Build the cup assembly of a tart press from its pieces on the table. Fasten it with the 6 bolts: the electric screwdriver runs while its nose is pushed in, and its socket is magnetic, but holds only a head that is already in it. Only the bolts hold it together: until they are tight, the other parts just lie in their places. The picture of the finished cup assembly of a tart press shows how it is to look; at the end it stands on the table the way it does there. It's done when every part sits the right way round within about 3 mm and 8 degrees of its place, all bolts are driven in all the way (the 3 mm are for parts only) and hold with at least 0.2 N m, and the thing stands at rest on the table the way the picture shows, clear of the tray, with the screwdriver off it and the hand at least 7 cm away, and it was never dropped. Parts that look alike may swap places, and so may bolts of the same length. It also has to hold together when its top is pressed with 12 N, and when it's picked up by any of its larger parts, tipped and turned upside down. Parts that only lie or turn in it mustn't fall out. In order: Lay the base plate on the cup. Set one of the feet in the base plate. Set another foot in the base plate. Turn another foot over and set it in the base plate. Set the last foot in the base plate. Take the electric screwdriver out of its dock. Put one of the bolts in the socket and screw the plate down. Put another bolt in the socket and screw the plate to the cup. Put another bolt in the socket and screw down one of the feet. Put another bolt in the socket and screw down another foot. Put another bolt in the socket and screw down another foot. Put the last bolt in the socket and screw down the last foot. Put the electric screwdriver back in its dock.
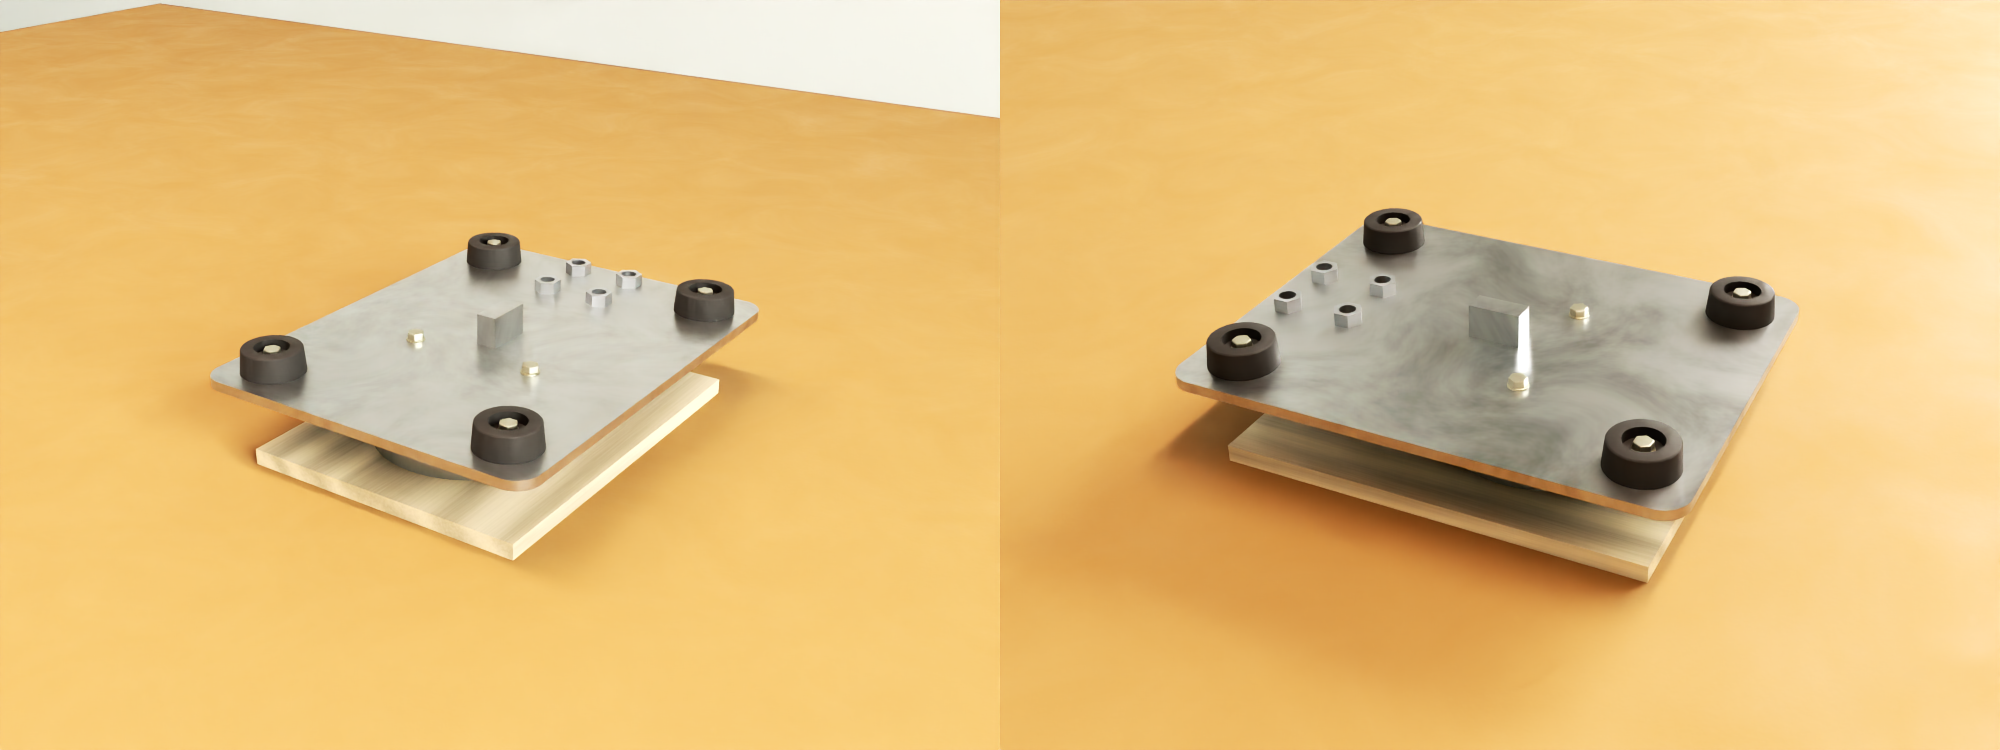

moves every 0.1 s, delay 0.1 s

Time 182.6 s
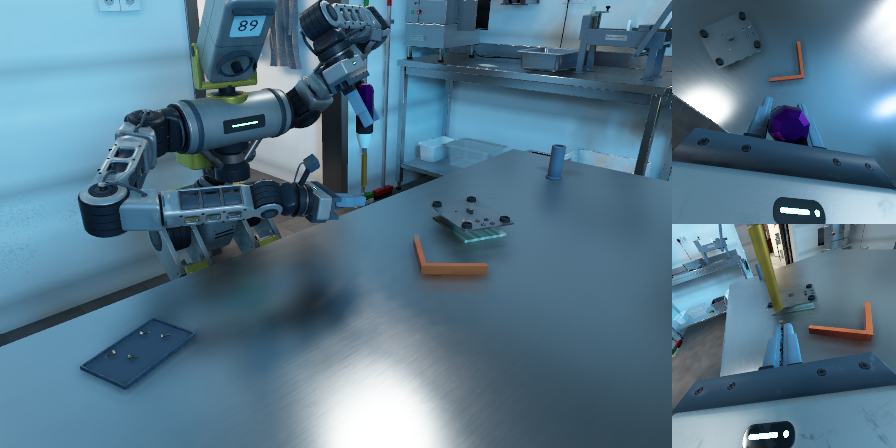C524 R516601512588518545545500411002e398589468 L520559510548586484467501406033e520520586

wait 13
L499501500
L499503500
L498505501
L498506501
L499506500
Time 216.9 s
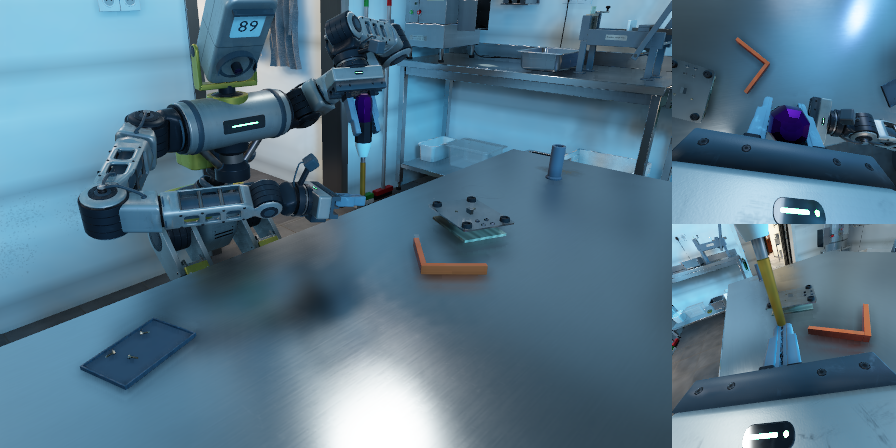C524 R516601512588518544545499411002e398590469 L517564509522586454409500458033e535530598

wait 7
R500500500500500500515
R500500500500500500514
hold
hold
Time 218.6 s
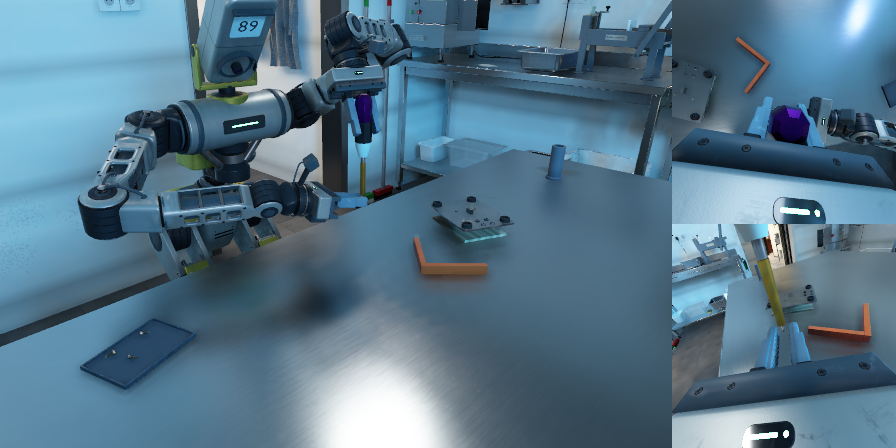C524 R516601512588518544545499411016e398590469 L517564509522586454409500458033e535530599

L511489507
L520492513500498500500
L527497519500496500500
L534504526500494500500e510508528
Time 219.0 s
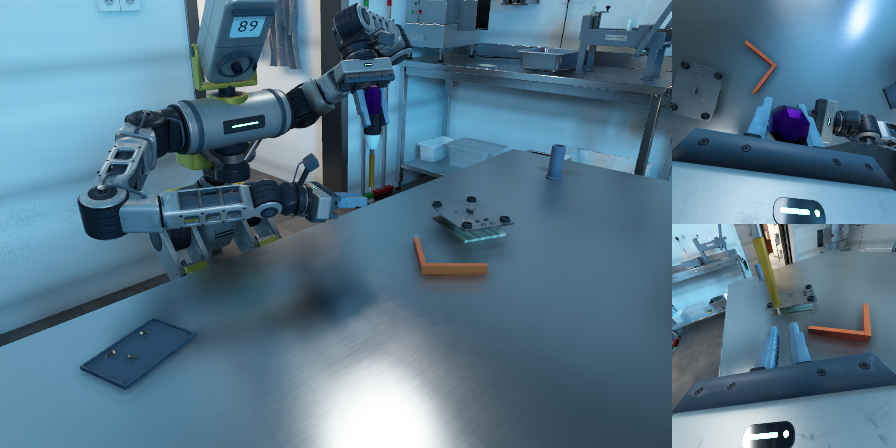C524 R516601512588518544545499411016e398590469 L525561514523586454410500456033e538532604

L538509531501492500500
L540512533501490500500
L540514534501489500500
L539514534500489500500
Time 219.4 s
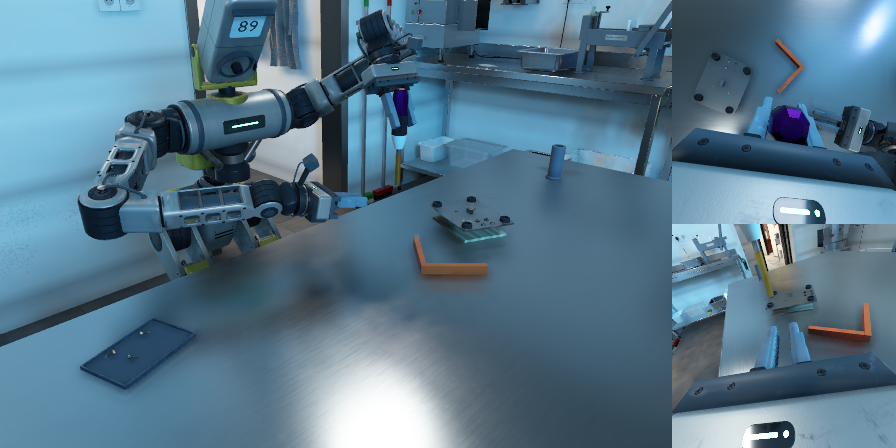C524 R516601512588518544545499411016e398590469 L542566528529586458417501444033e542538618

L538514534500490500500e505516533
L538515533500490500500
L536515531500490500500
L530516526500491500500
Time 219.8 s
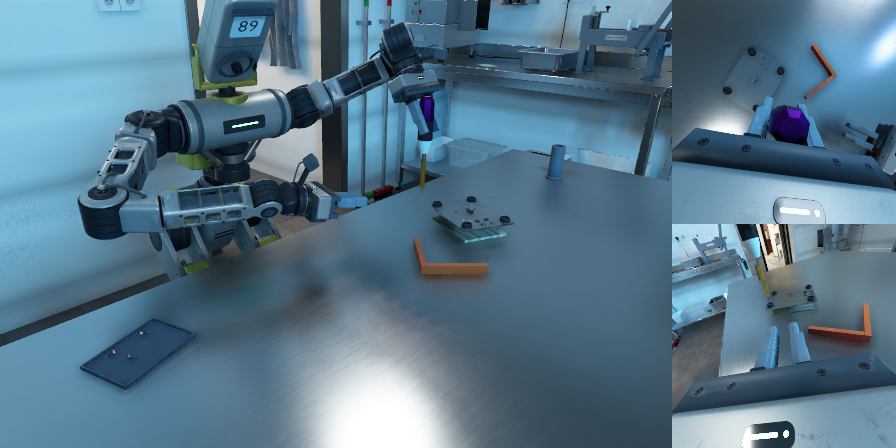C524 R516601512588518544545499411016e398590469 L558573541535586463427500432033e544545631

L524516521500493500500
L515513513500496500500
L508510507500498500500
L502505502
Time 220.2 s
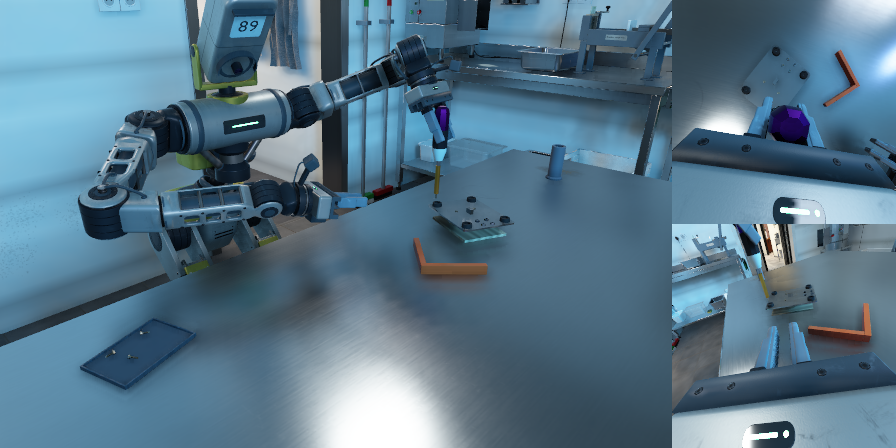C524 R516601512588518544545499411016e398590469 L565579548537586465431500427033e545551637

L500502501
L500500500
hold
hold
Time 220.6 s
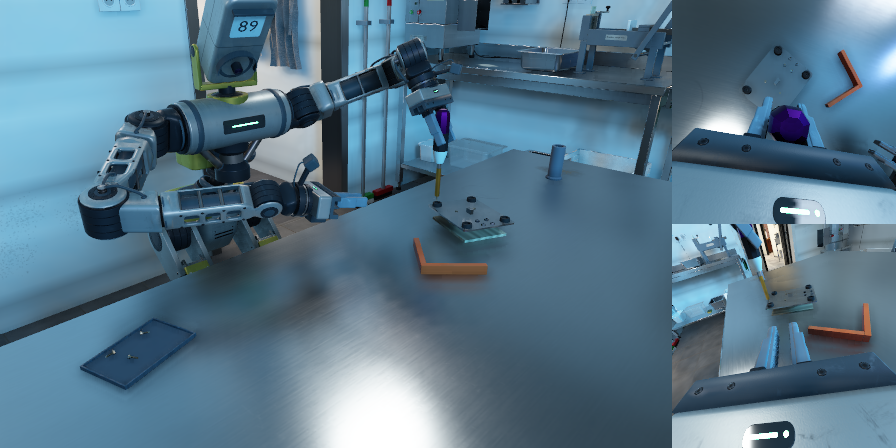C524 R516601512588518544545499411016e398590469 L565580548537586465432500427033e545551637

L499499500
hold
hold
hold
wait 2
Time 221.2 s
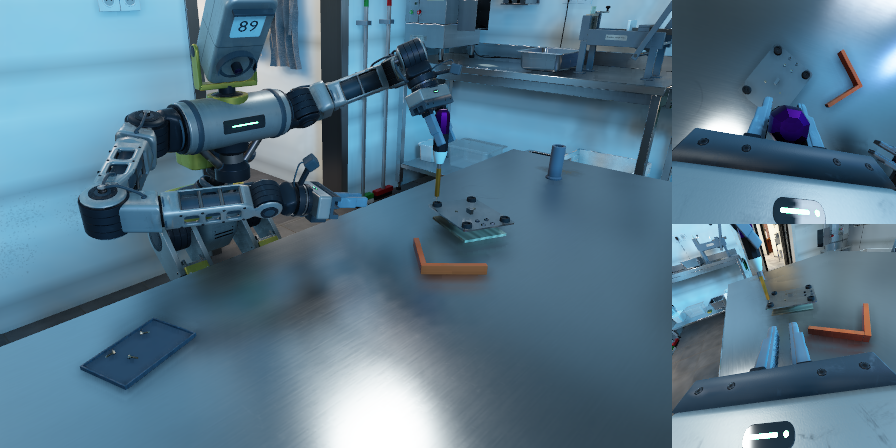C524 R516601512588518544545499411016e398590469 L565580548537586465432500427033e545551637

hold
hold
hold
hold
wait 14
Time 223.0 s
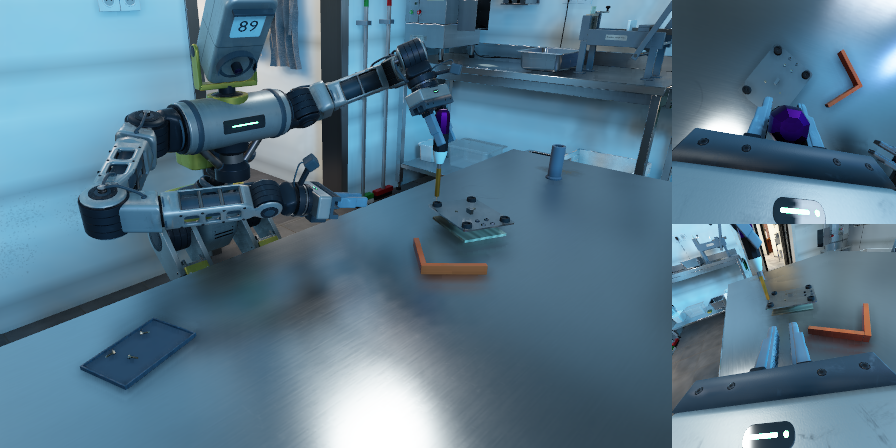C524 R516601512588518544545499411016e398590469 L565580548537586465432500427033e545551637

hold
L500500500
L501501501
L502502501
L501503501
L501503501
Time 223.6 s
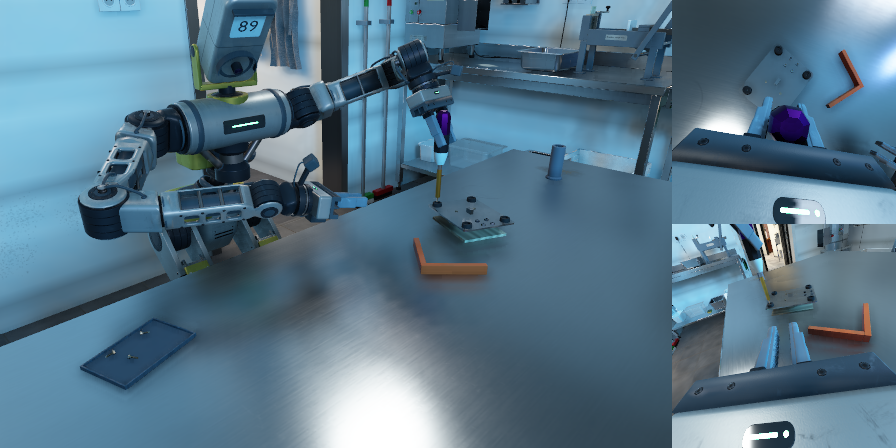C524 R516601512588518544545499411016e398590469 L566581548537586465432500427033e545552637

L500502500
L500502500
L499502500
L499503500
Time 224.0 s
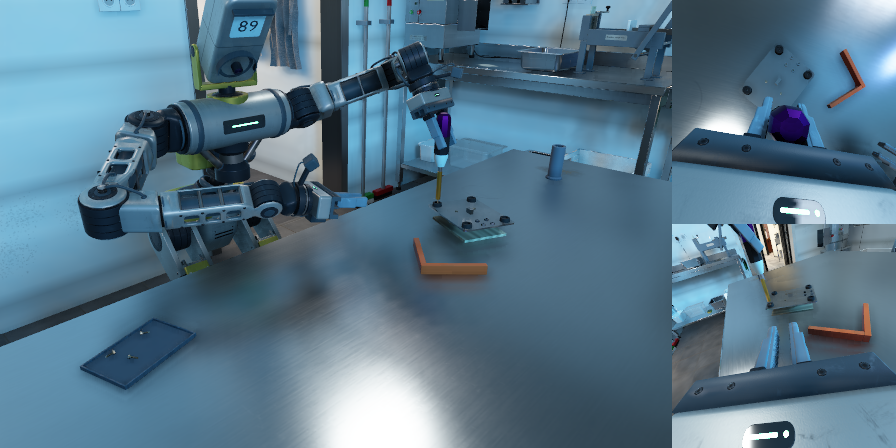C524 R516601512588518544545499411016e398590469 L566582548537586465432500427033e545552638

L500503500
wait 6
L500502500
L500500500
L500499500
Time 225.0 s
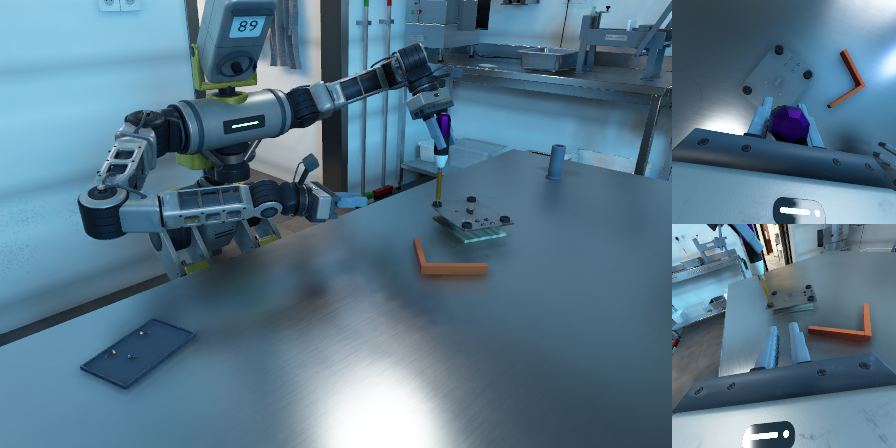C524 R516601512588518544545499411016e398590469 L566582548537586465432500427033e545552638

L500498500
L500497500
hold
L499498500
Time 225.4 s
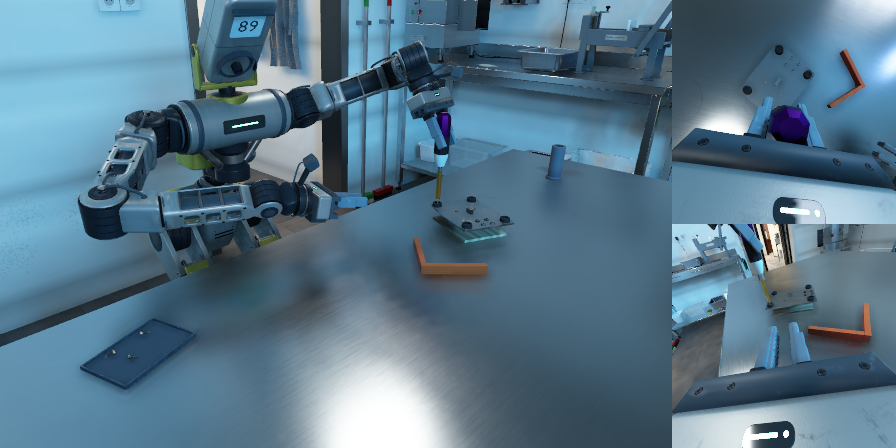C524 R516601512588518544545499411016e398590469 L566581548537586465432500427033e545552637

L499501500
L500502500
L500502500
L500501500
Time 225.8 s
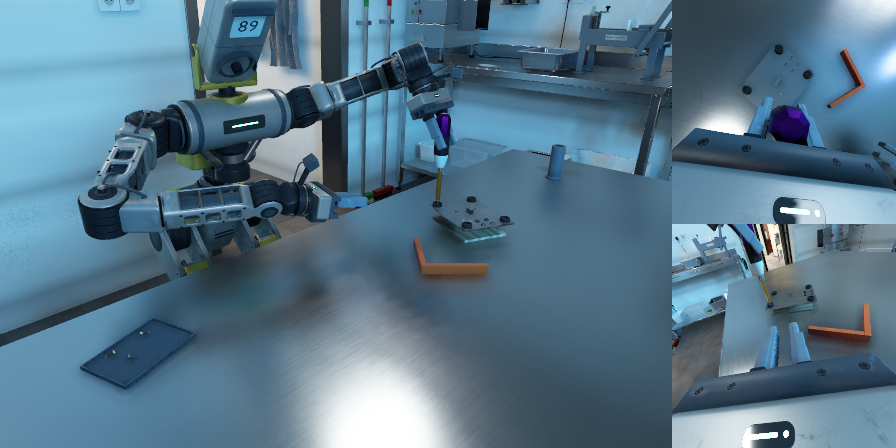C524 R516601512588518544545499411016e398590469 L566582548537586465432500427033e545552637

L499501500
hold
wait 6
L500500500
L500502500e499497500
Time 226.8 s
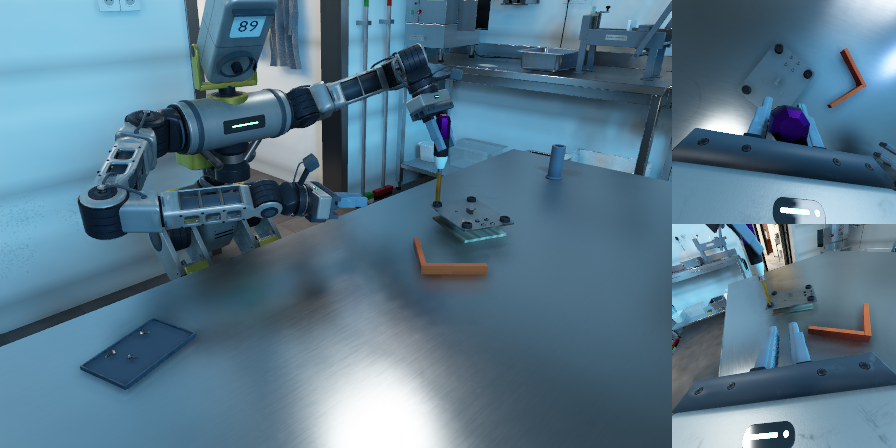C524 R516601512588518544545499411016e398590469 L566583548537586465432500427033e545553637

hold
L500500500
hold
L500500501
L499500502
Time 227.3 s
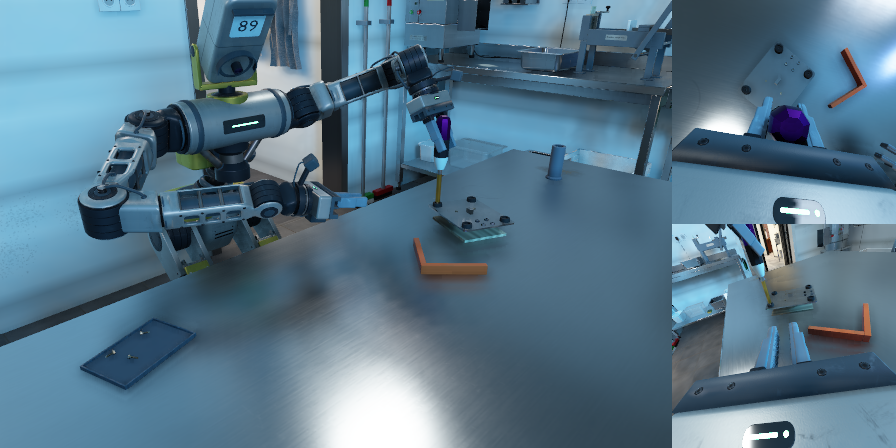C524 R516601512588518544545499411016e398590469 L566583548537586465432500427033e545552638

L498500501
hold
L499500498
L501500498
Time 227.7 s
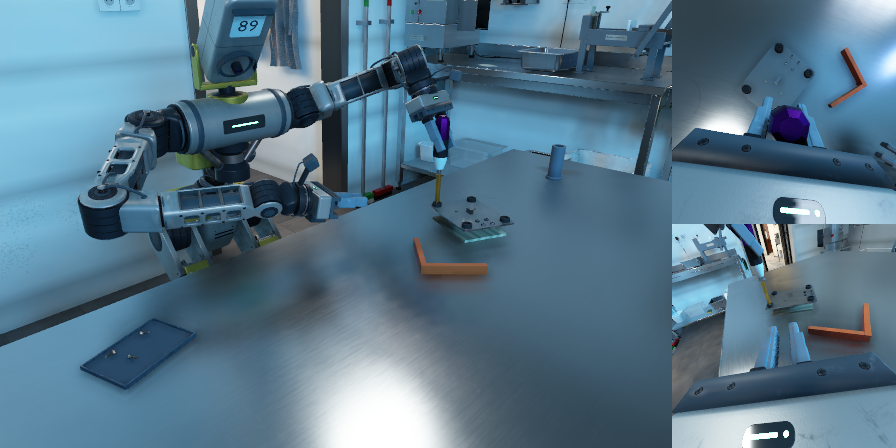C524 R516601512588518544545499411016e398590469 L566583548537586465432500427033e545552638

hold
L501500500
L500500501
hold
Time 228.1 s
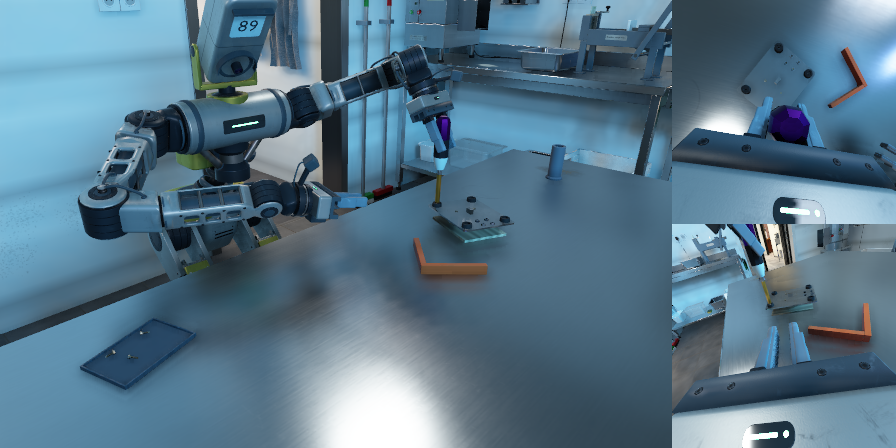C524 R516601512588518544545499411016e398590469 L566584548537586465432500427033e545552638

hold
hold
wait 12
R496500497501500501500
R490500493502500502496 L500501500
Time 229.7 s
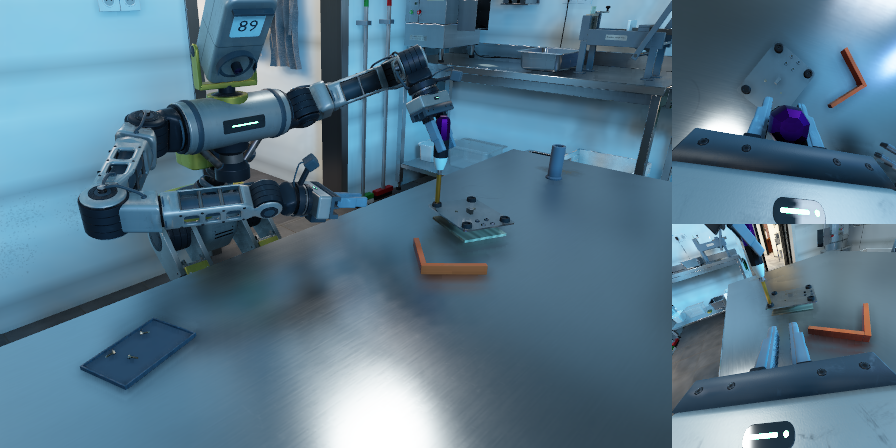C524 R515601512588518544545499411016e397590469 L566584548537586465432500427033e545552638

R482502486507502508500 L500502500
R473504478512505515500 L500504500
R467506470518509523500 L500505500
R464508467524512529500e468467499 L500506500
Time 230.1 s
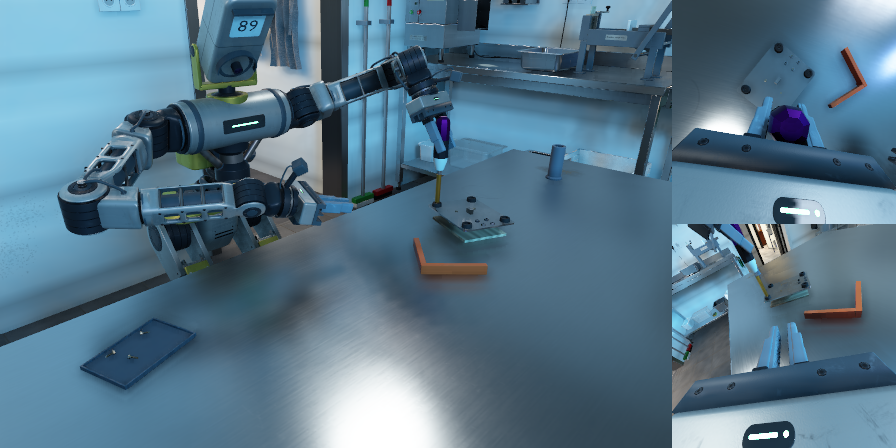C524 R504603503586529542536523410012e386584468 L566584548537586465432500427033e545552638

R463510466526515532500
R463510465526517533500 L501505500
R463511464525520533500
R462511464524523532500
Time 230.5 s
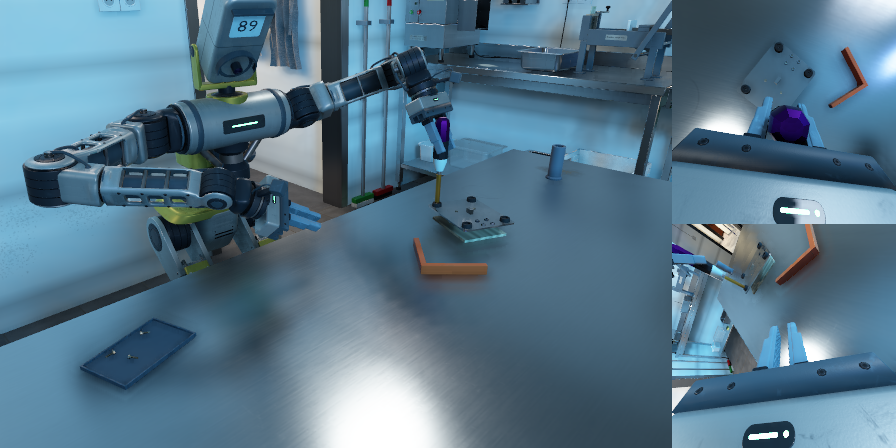C524 R488607488577553537493564423012e374573469 L566584548537586465432500427033e545552638

R462510464522525531500
R461509464520527531500 L501505500
R461509464518529530500
R462509464517531529500
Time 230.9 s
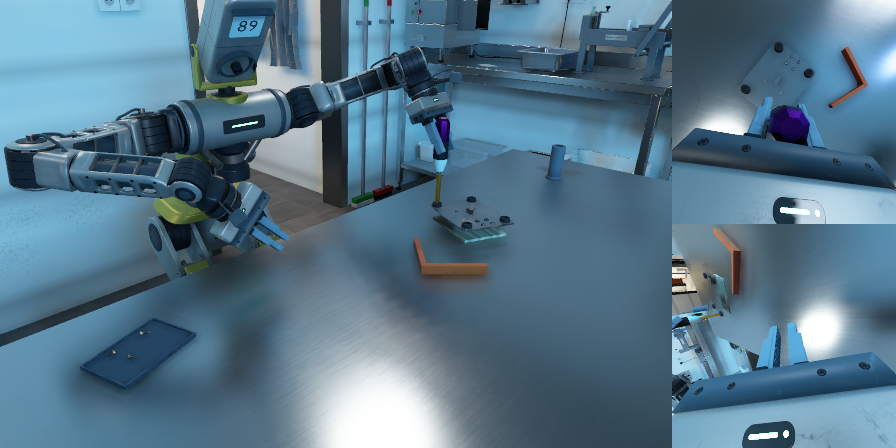C524 R472611473561574529439567458012e367567472 L566585548537586465432500427033e545553638

R462509463515533528500
R462509463513535527500e496489503 L501505500
R461509462510536526500
R461508462508537525500
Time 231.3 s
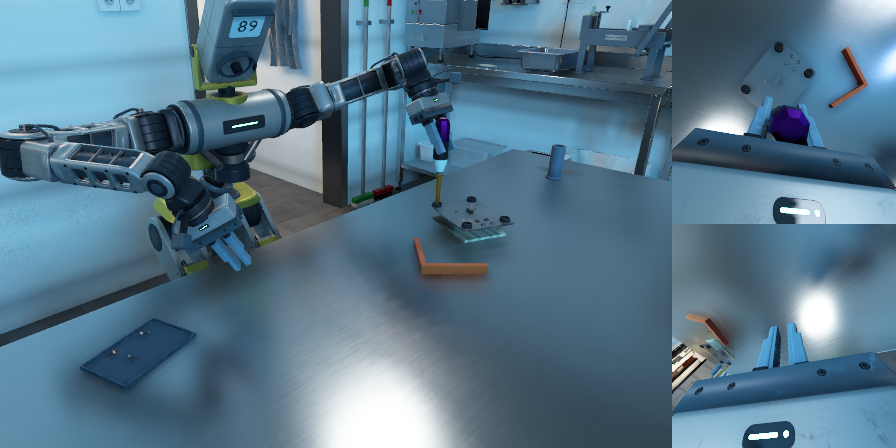C524 R455614458541589519409540510012e365563473 L566585548537586465432500427033e545553638

R461507462506539524500
R461507462503540523500
R461508463500540521500 L501505500
R461508464498540519500e503493500
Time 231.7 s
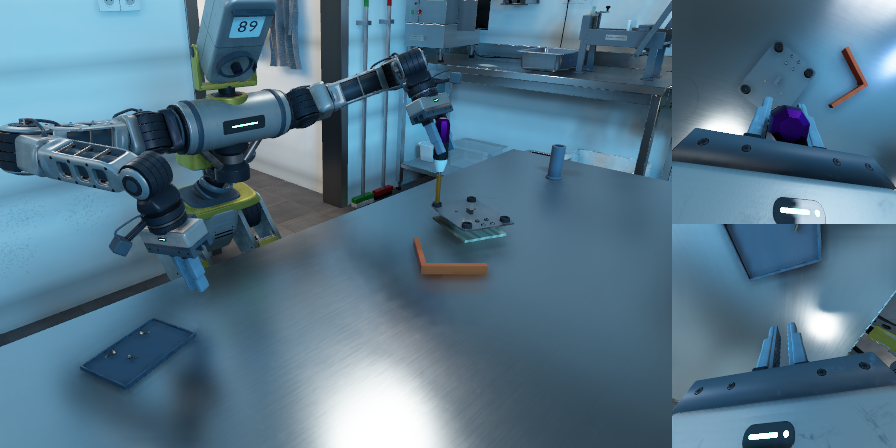C524 R438617442519598508423510563012e365562473 L566585548537586465432500427033e545553638

R465509468498535517500 L500505500
R473510474497527513500
R482511482497517508500 L501505500
R489509489498508504500 L501505500
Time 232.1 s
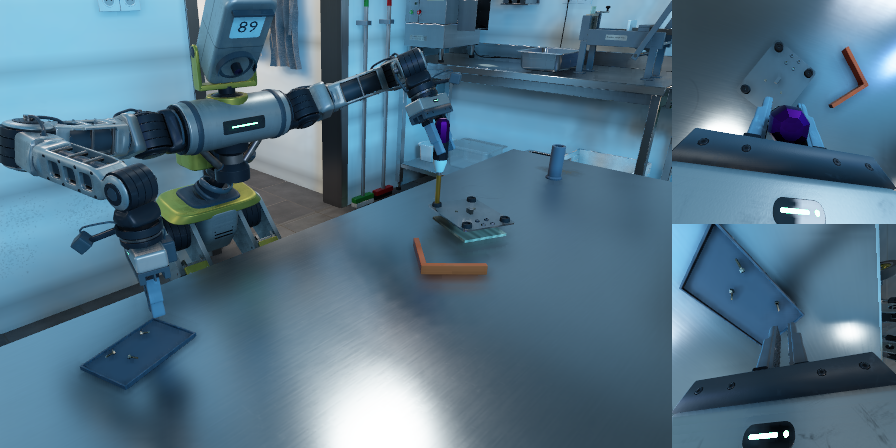C524 R426621431502600500454501589012e367560473 L566585548537586465432500427033e545553638

R496506495
R499503499500500501500
L501506500
R501500500500500500500
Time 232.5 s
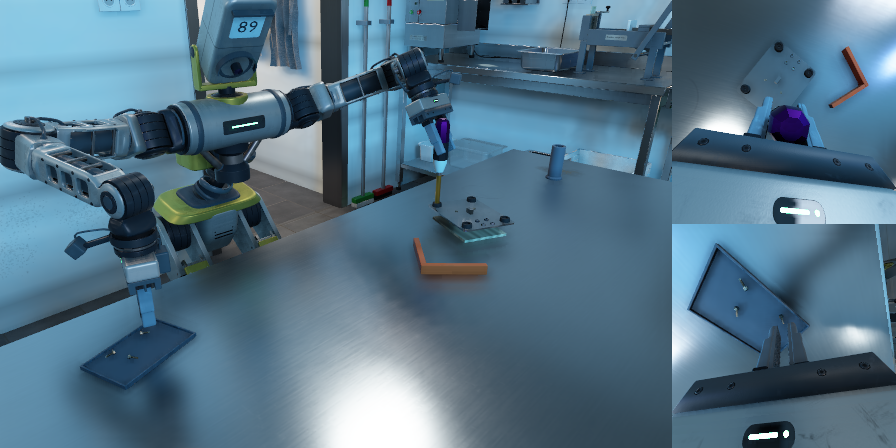C524 R424623430500600500456500590012e367561473 L566585548537586465432500427033e545553638

hold
hold
hold
hold
